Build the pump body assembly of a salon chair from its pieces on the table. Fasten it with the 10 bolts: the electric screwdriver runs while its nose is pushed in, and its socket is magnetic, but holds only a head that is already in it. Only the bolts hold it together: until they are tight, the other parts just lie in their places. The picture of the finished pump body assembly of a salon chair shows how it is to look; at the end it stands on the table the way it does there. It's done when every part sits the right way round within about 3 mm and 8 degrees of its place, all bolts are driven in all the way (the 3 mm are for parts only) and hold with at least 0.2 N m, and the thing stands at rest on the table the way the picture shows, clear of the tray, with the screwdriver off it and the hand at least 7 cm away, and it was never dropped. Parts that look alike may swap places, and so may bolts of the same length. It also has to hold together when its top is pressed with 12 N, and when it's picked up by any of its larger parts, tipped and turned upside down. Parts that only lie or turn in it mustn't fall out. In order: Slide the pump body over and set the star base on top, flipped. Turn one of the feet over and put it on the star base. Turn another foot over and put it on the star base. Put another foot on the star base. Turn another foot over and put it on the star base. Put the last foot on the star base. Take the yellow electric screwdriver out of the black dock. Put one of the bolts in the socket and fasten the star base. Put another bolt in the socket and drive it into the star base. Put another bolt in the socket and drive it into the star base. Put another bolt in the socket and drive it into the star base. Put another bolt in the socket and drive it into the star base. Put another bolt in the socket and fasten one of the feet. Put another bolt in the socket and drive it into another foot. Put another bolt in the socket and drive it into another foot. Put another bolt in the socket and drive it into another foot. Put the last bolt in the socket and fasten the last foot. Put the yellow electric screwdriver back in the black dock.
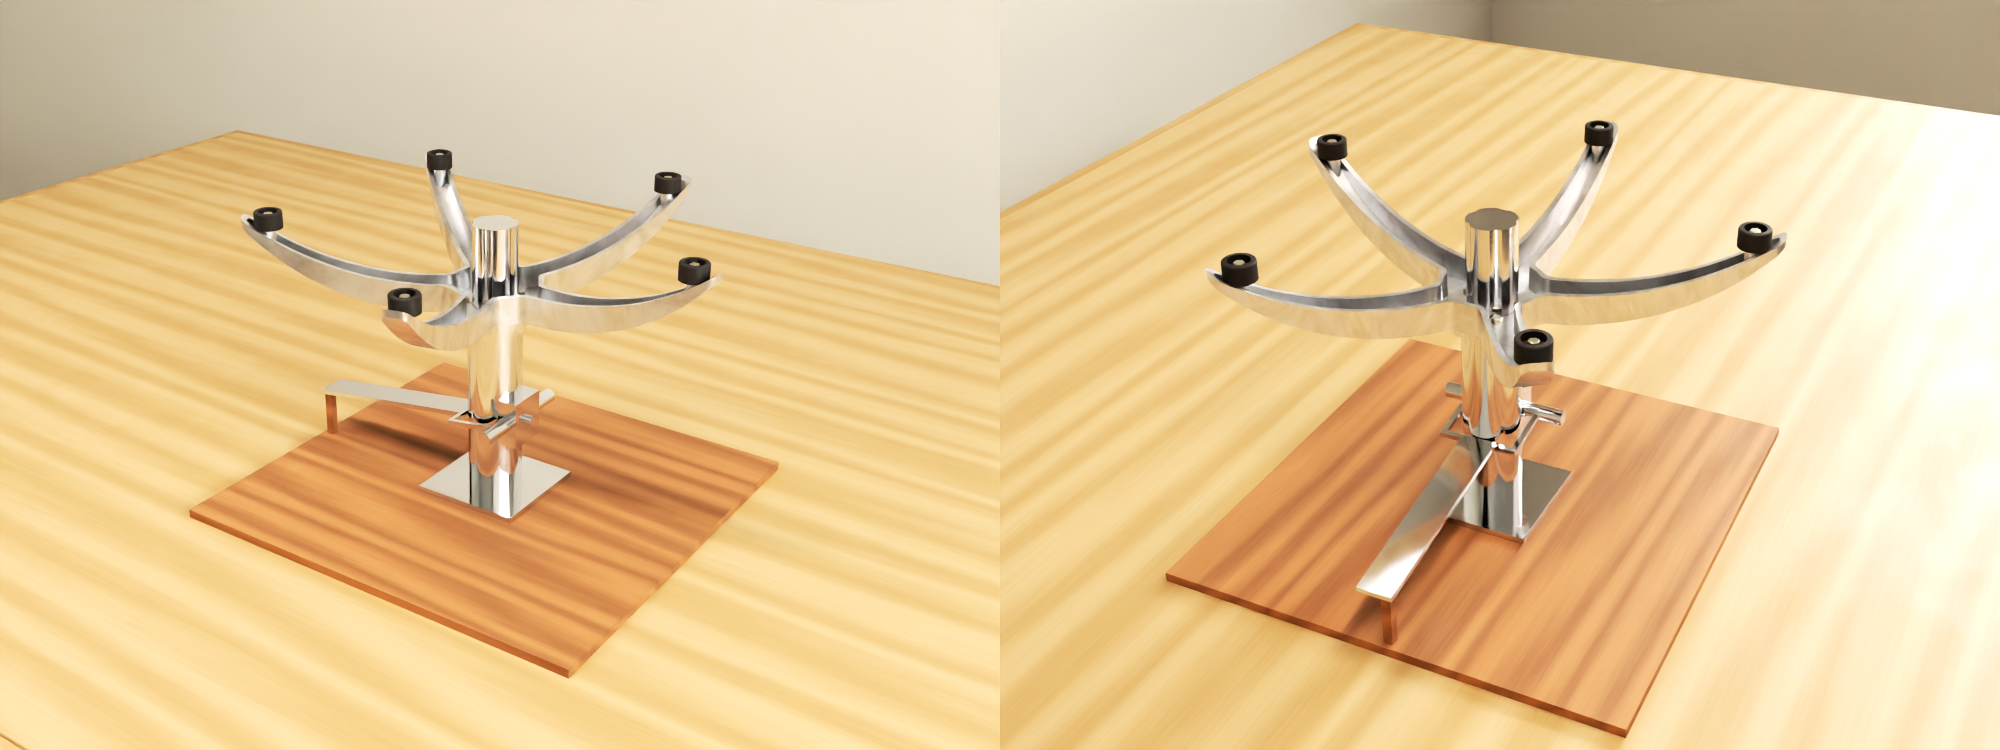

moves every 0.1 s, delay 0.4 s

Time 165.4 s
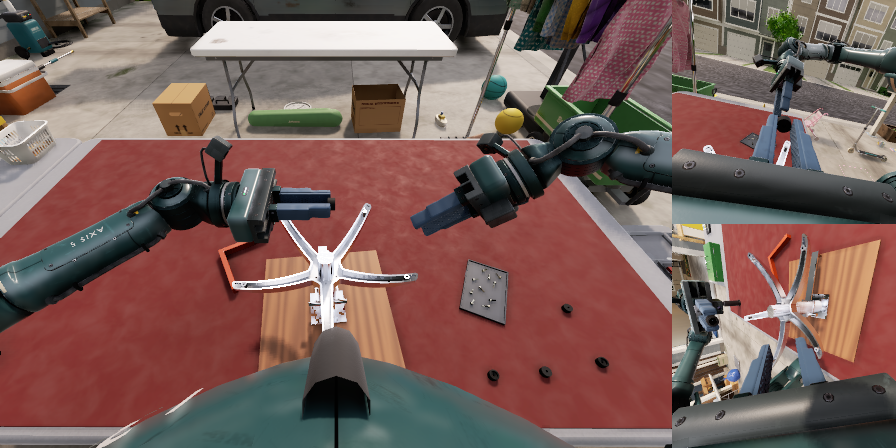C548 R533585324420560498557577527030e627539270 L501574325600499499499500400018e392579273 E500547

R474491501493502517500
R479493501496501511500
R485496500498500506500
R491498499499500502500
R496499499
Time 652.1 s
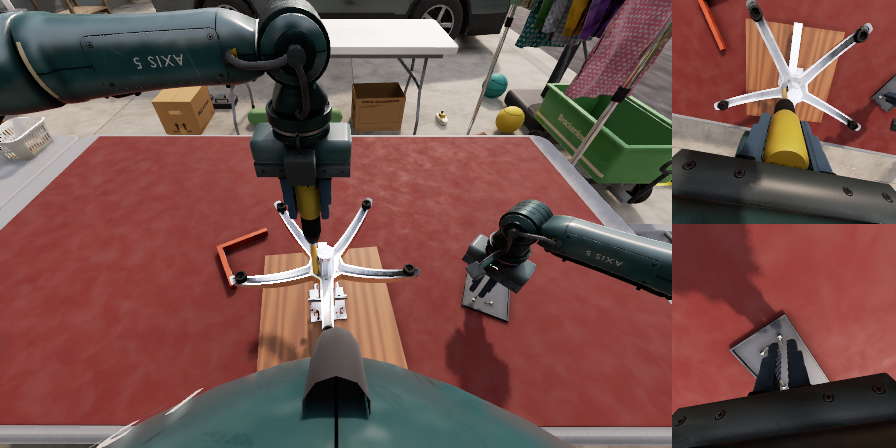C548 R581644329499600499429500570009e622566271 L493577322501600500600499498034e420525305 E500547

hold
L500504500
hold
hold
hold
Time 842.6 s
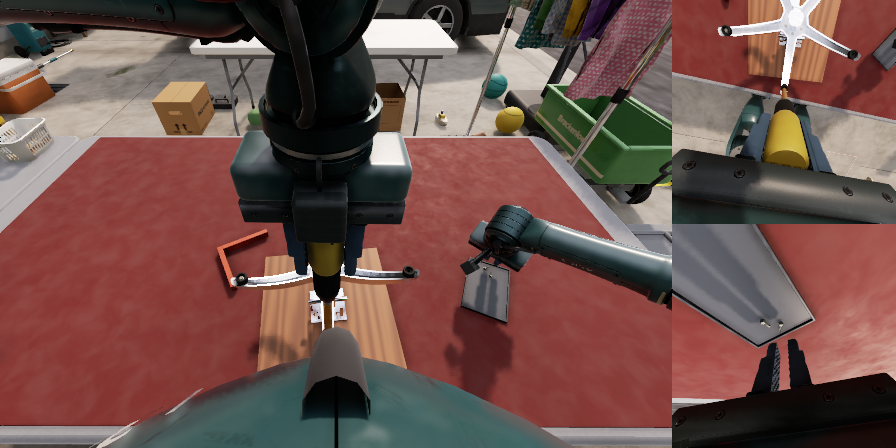C548 R597645351533589533430500571012e618571274 L500561288500600499600500498034e427507301 E500547

L500499498
L500499498
L499499500
L500500501
L501500500
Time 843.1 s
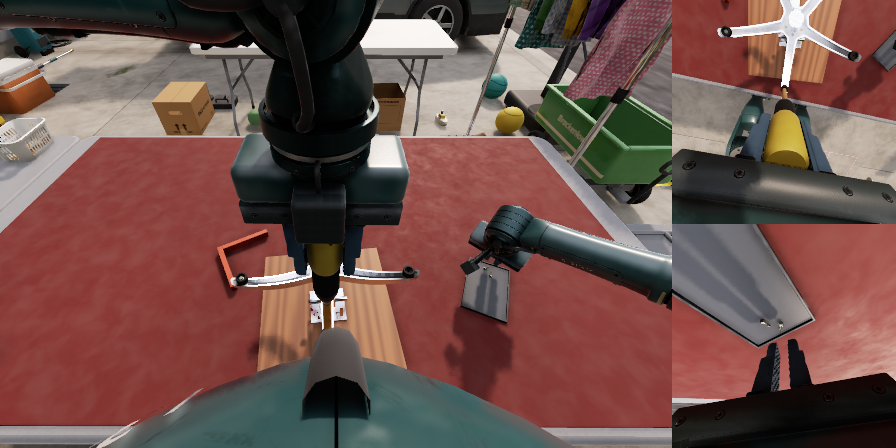C548 R597645351533589533430500571012e618571274 L500562288500600499600500498034e426508301 E500547

hold
L500500500
hold
hold
hold
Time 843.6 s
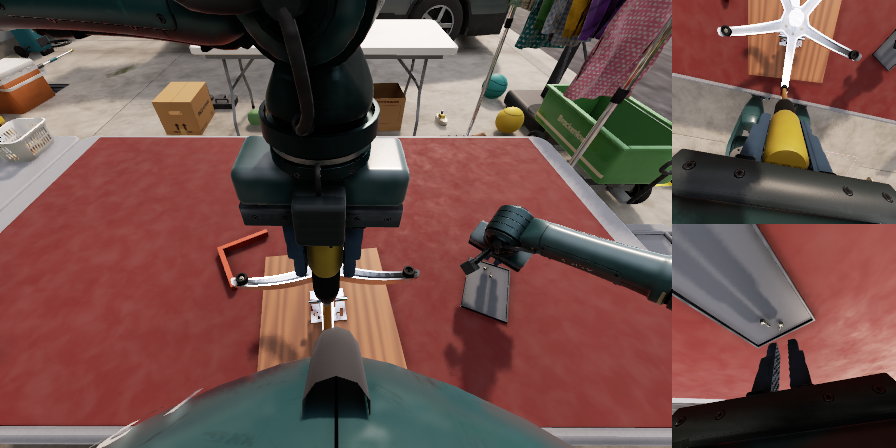C548 R597645351533589532430500571012e618571274 L500562288500600499600500498034e427508301 E500547

hold
hold
hold
hold
hold
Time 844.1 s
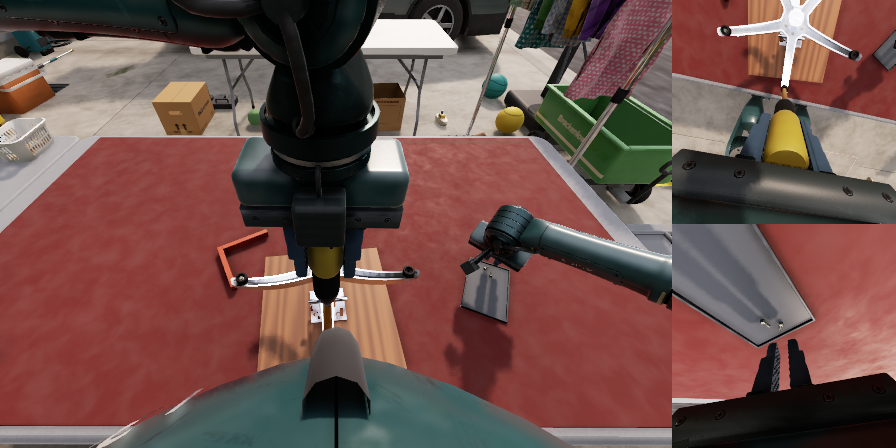C548 R597645351533589533430500571012e618571274 L500562288500600499600500498034e426508301 E500547

L500501500
L500502500
L500503500
L500502500
L500502500
L500499500
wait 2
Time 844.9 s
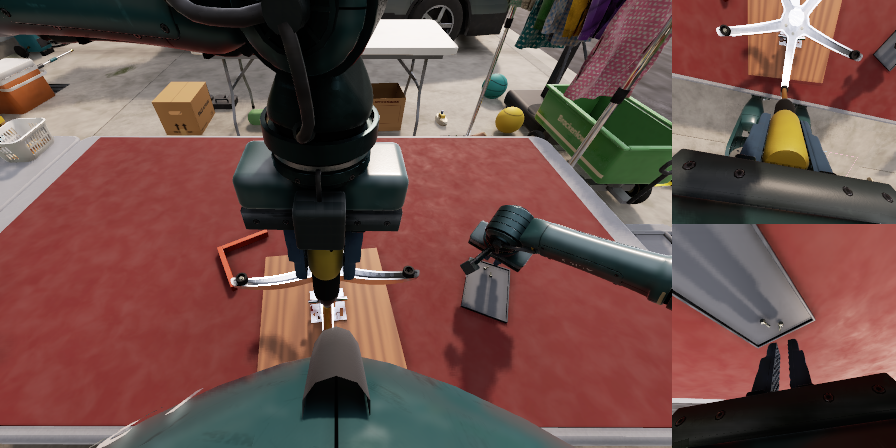C548 R597645351533589533430500571012e618571274 L500563288500600499600500498034e427508301 E500547

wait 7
L500500499
L500500498
L499500497
hold
L500500498
hold
L500500500
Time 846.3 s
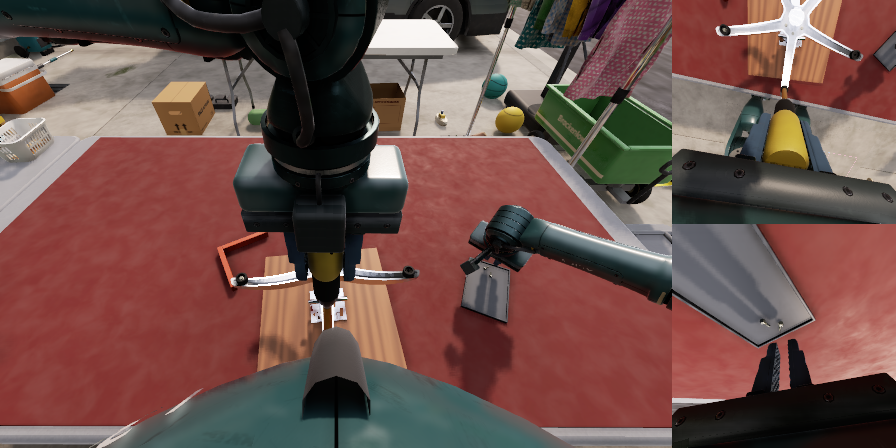C548 R597645351533589533430500571012e618571274 L500563288500600500600500498034e427508301 E500547

L500500501
L500500503
L500500503
L500500503
L500500503
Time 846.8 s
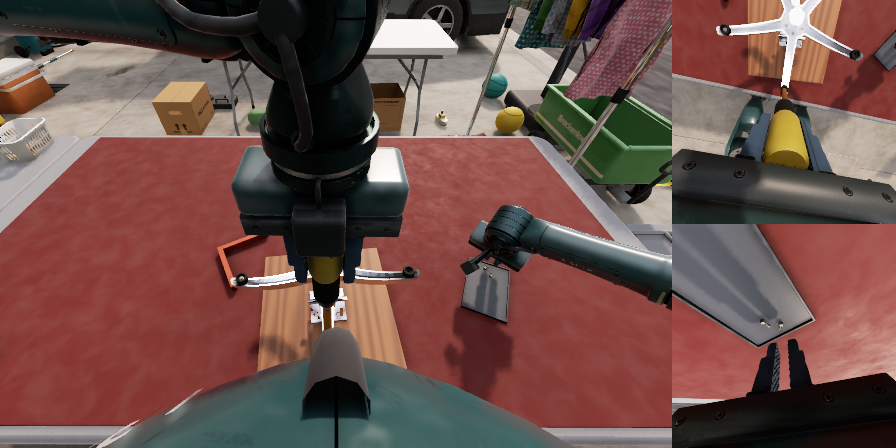C548 R597645351533589533430500571012e617571274 L500563287500600500600500498034e427508301 E500547

L500500503
hold
hold
hold
hold
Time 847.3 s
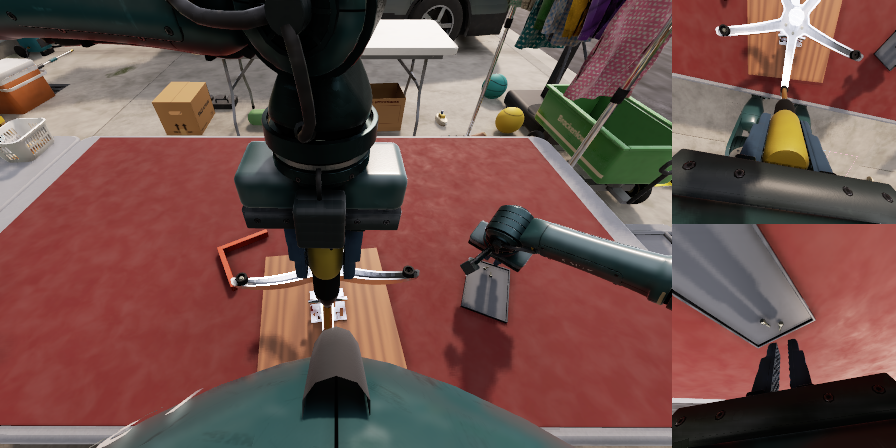C548 R597645351533589533430500571012e618571274 L500563288500600498600500498034e426509301 E500547

hold
hold
Le501507503
hold
hold
hold
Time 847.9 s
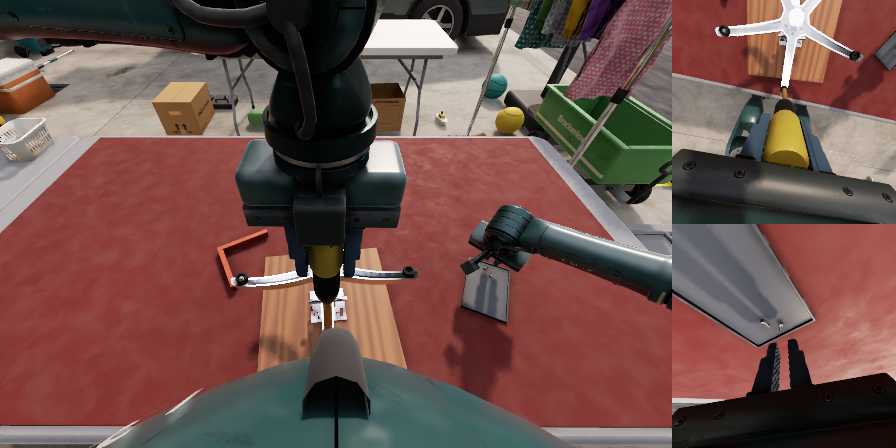C548 R597645351533589533430500571012e618571274 L500563289500600498600500498034e426509301 E500547

hold
hold
hold
hold
hold
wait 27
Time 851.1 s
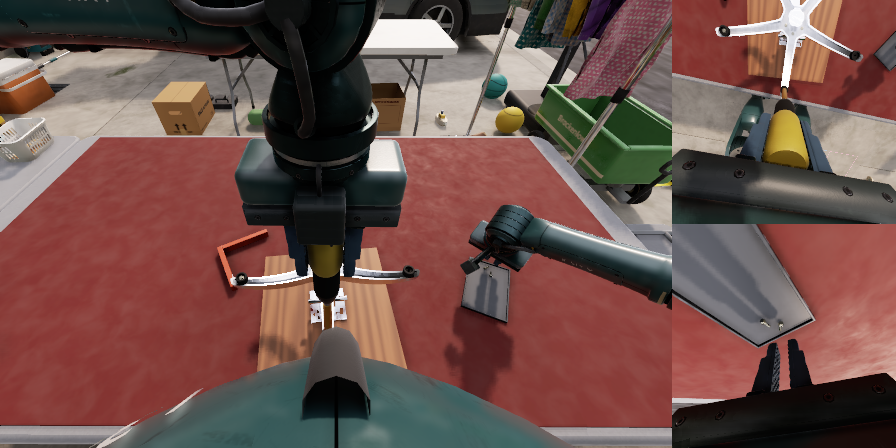C548 R597645351533589533430500571012e618571274 L500563289500600498600500498034e427511302 E500547

hold
hold
L500500500
L500501498
L500502497
hold
L500503500
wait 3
L499502500
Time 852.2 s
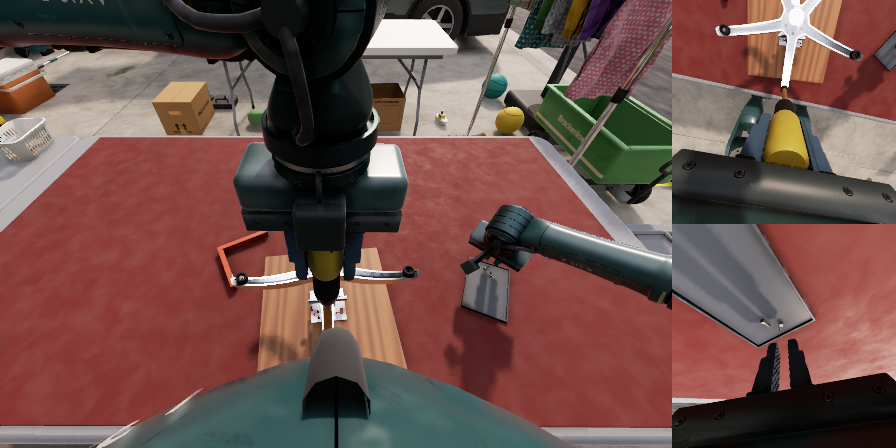C548 R597645351533589533430500571012e618571274 L500563288500600499600500498034e427510302 E500547

hold
L500503500
L500503500
hold
hold
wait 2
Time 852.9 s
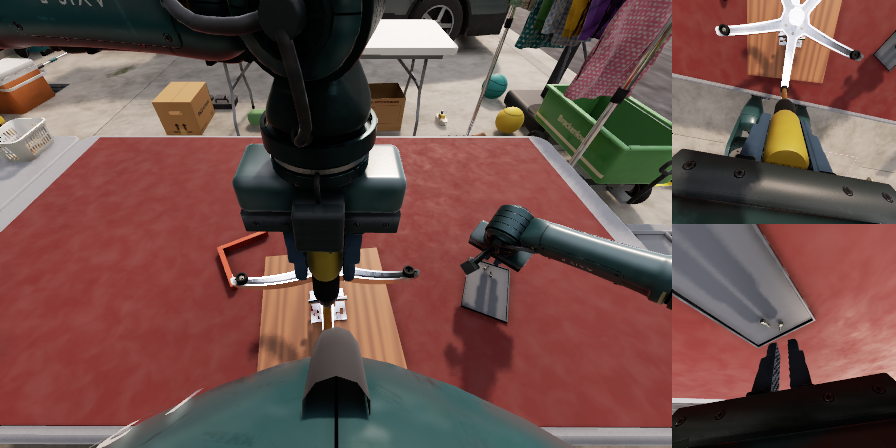C548 R597645351533589533430500571012e618571274 L500564288500600499600500498034e427511302 E500547

hold
L500503500
hold
hold
hold
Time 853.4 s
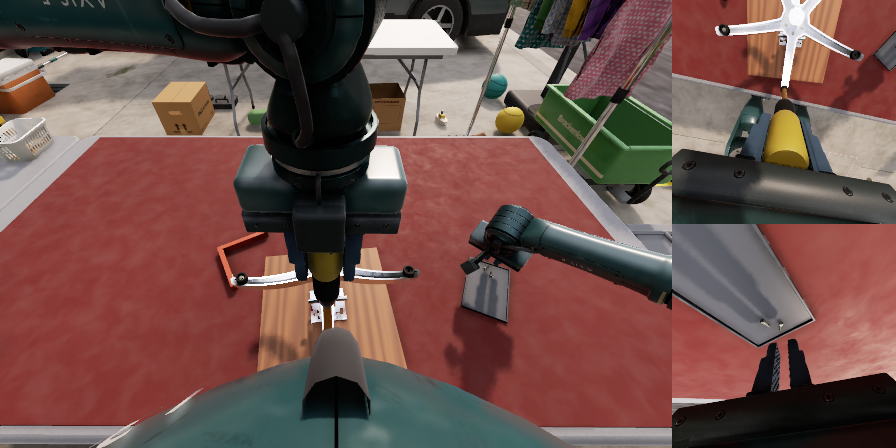C548 R597645351533589533430500571012e618571274 L500564288500600499600500498034e427511302 E500547

hold
hold
L499503500
hold
hold
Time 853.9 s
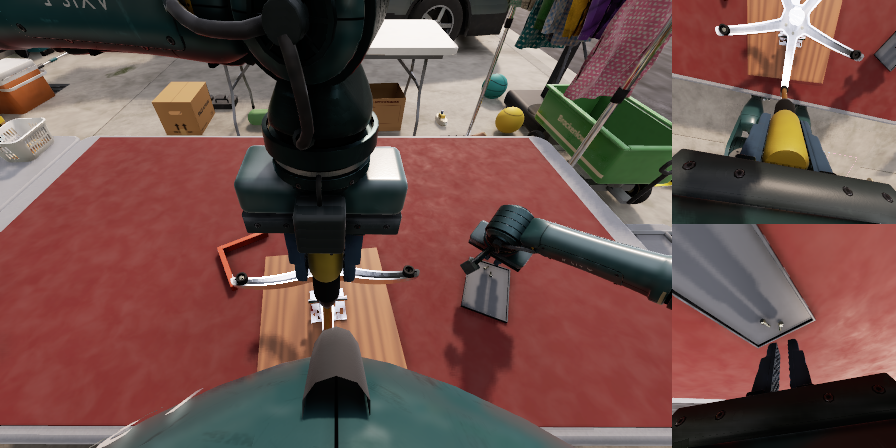C548 R597645351533589533430500571012e618571274 L500564288500600499600500498034e427511302 E500547

hold
L500503500
hold
hold
hold
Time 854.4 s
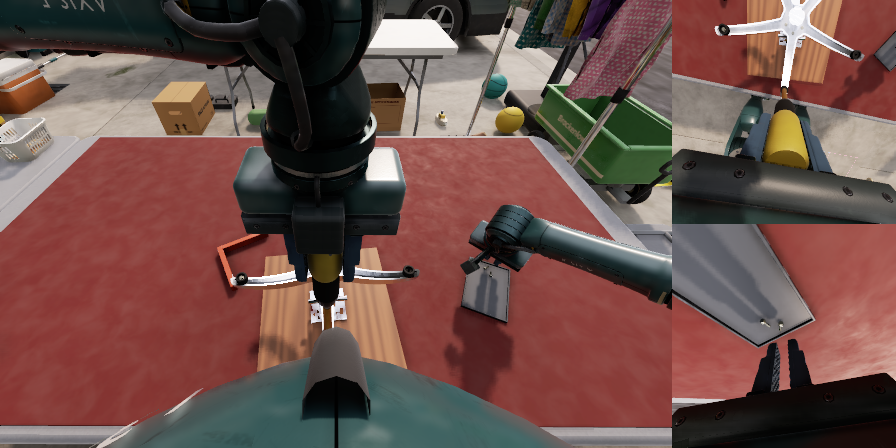C548 R597645351533589533430500571012e618571274 L500564288500600499600500498034e426511302 E500547

hold
L500503500
hold
hold
hold
